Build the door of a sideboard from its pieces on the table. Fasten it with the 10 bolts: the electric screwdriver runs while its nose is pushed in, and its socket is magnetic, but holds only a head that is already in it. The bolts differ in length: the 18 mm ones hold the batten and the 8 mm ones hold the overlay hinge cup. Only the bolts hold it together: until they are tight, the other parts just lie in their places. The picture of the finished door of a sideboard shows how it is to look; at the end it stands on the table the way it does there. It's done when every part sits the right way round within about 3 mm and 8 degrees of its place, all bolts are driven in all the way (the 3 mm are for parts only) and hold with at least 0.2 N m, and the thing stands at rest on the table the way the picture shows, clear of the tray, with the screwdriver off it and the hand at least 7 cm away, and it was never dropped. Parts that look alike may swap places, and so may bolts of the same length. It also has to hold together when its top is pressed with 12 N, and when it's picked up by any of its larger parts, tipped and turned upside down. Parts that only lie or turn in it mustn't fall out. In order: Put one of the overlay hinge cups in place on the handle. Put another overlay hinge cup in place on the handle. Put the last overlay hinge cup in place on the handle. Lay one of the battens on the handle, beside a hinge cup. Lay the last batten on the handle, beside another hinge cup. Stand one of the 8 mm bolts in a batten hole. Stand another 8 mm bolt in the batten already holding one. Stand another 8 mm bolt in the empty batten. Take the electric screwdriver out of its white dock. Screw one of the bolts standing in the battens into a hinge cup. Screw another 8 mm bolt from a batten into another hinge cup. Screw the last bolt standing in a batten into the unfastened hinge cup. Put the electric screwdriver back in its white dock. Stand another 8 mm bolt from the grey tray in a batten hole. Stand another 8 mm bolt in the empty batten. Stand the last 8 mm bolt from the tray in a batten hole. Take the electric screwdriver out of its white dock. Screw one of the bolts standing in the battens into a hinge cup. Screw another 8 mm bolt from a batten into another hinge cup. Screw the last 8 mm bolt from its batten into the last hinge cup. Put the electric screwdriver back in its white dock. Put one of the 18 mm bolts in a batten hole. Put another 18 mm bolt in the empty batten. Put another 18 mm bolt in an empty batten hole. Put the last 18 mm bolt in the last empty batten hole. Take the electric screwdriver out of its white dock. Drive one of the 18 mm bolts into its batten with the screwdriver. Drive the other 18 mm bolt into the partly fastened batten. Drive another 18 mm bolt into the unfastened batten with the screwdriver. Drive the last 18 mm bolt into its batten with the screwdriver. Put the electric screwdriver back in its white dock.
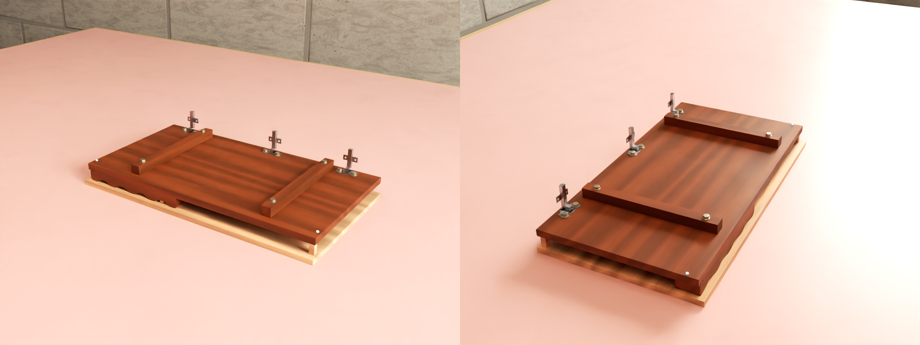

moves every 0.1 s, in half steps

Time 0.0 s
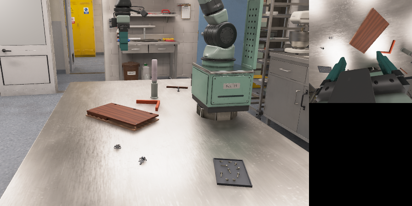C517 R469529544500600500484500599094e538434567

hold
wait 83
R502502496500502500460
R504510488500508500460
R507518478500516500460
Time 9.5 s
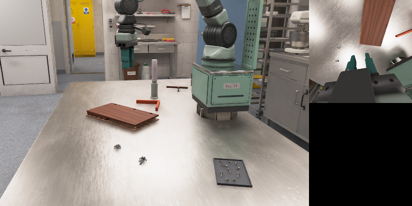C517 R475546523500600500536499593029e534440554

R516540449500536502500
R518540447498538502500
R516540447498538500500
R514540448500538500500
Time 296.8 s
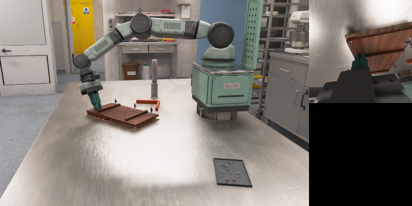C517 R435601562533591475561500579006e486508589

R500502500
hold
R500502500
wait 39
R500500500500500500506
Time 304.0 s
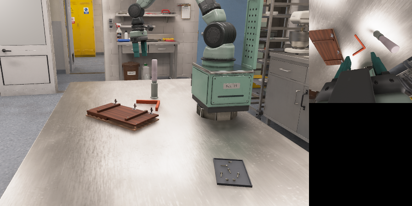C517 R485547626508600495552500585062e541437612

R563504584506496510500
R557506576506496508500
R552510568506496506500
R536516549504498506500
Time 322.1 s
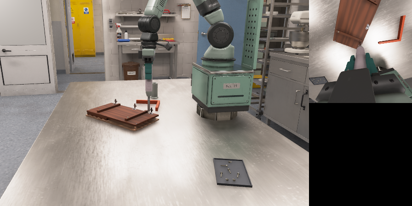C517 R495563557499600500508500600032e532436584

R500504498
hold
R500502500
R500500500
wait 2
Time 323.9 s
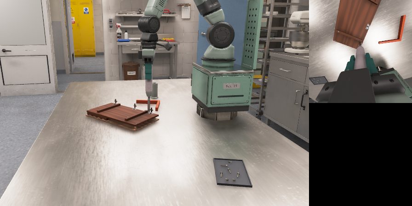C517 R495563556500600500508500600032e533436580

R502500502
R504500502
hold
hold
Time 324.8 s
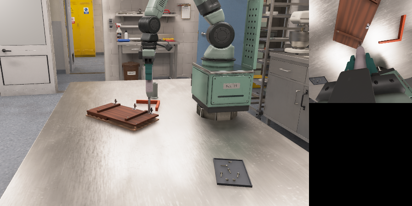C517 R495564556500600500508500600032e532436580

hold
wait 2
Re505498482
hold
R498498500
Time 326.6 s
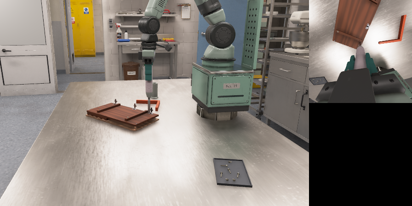C517 R495564557500600500508500600032e533436577

R502506500
R502508500
hold
R502506502
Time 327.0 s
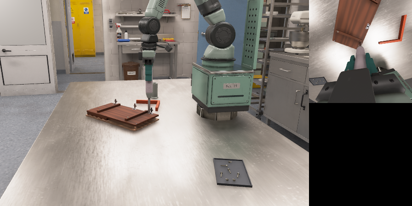C517 R495565557500600500508500600031e533436576

hold
hold
R500504500
R498504500
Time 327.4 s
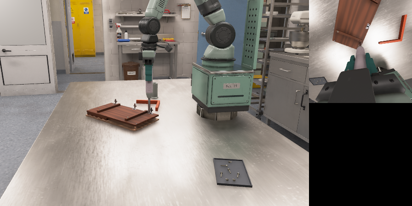C517 R495565557500600500508500600032e533436577

hold
R500506500
hold
hold
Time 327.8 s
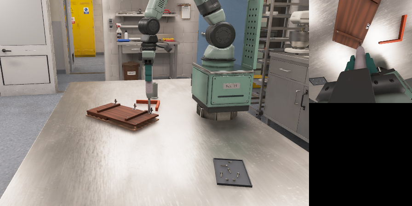C517 R495565556500600500508500600032e532436576

R502504500
hold
hold
hold
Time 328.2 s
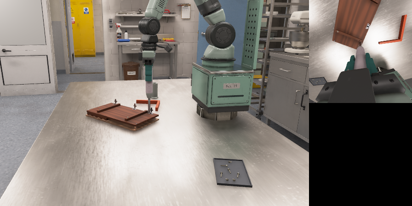C517 R495565556500600500508500600032e532436576

hold
hold
hold
R500504502
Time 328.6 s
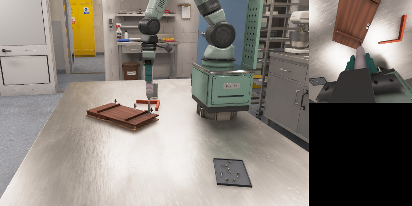C517 R495565556500600500508500600032e532436576

hold
R500502502
R500500500
hold
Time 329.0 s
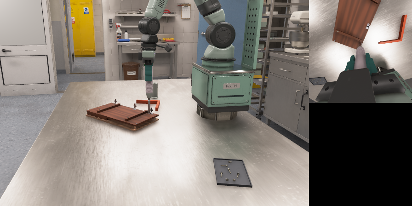C517 R495565557500600500508500600032e532436577

hold
hold
hold
hold
hold
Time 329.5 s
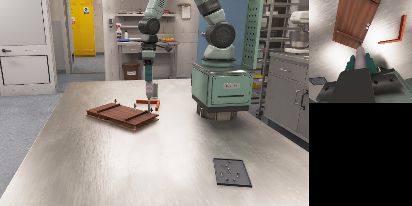C517 R495565557500600500508500600032e533436577

hold
hold
hold
hold
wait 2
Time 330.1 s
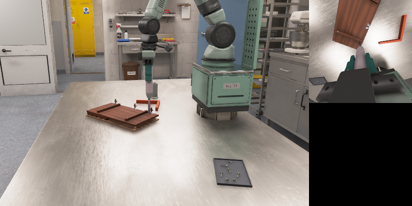C517 R495565557500600500508500600032e533436577

hold
hold
hold
hold
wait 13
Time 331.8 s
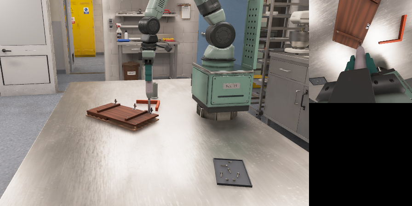C517 R495565557500600500508500600032e533436577

hold
hold
hold
hold
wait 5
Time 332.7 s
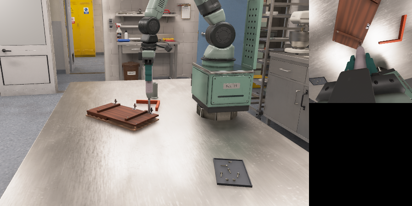C517 R495565557500600500508500600032e533436577

hold
hold
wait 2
R502504502
R502506502
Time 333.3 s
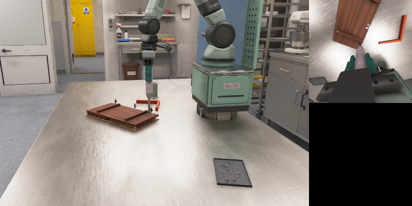C517 R495565557500600500508500600032e533436577

hold
hold
R500504500
hold
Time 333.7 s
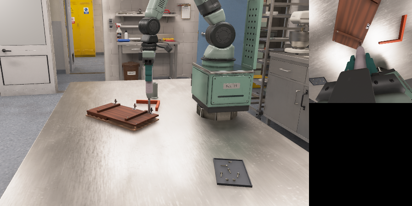C517 R495565557500600500508500600032e532436577

R500506500
hold
hold
hold
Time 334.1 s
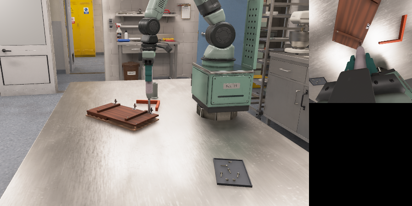C517 R495565557500600500508500600032e532436576

hold
hold
R502506502
hold
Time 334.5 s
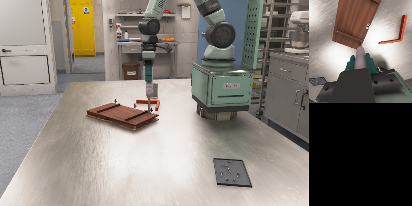C517 R495565557500600500508500600032e532436576

hold
hold
hold
hold
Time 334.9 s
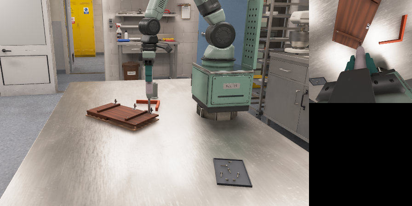C517 R495565557500600500508500600032e532436576

hold
hold
Re503500476
hold
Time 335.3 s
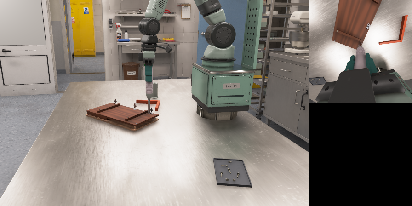C517 R495566557500600500507500600032e532436575

hold
hold
hold
R500506500
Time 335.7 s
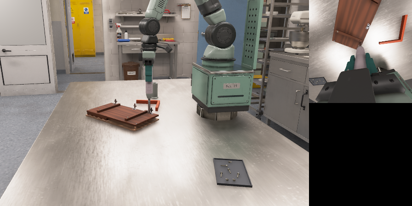C517 R495566557500600500507500600032e533436574

hold
hold
hold
hold
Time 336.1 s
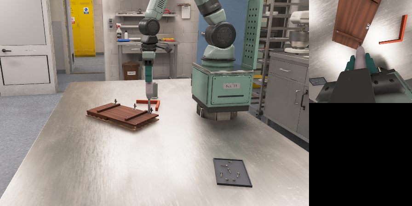C517 R495566557500600500508500600032e533436574

hold
hold
hold
hold
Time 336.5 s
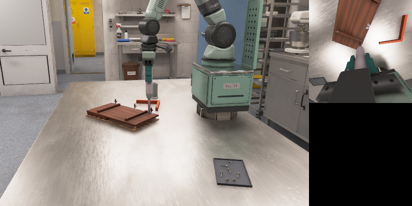C517 R495566557500600500508500600032e533436574

hold
hold
hold
hold
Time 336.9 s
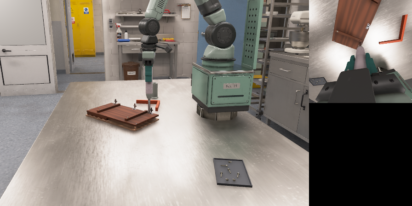C517 R495566557500600500508500600032e533436574

hold
hold
hold
hold
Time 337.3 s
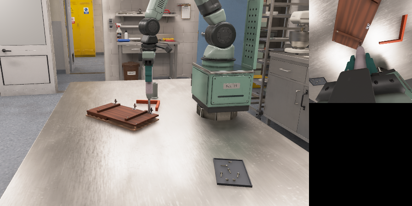C517 R495566557500600500508500600032e533436574

hold
hold
hold
R502502502
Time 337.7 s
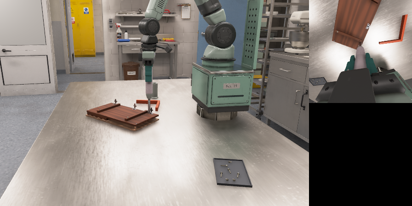C517 R495566557500600500508500600032e533436574

R502498500
R498498496504500498500
R492500490510500494500
R487502481514500489500
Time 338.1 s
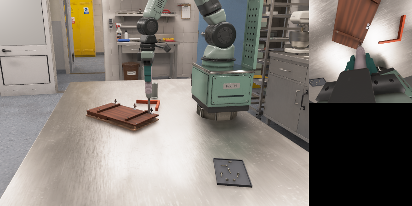C517 R494565555503600504508496600032e532437572

R483504475519500487500e472524451
R479506471521500483500
R477506469523500483500
R477508469523500483500
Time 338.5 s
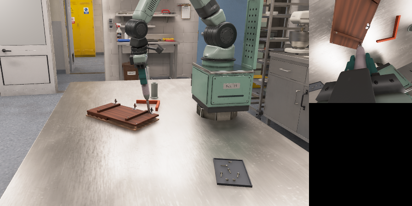C517 R490566549515597520507479598032e526443562

R479510471521500485500
R481510475517500487500
R483510479514500489500
R489504486508500492500
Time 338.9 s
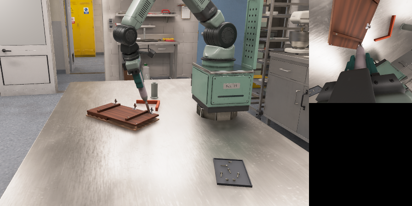C517 R486568544524591532504466594032e518452553

hold
R498496498
R500494498
R500494500
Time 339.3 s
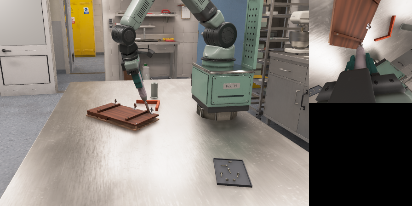C517 R486567544524592532504466594032e518452553

hold
hold
R500498500502500500500
hold
hold
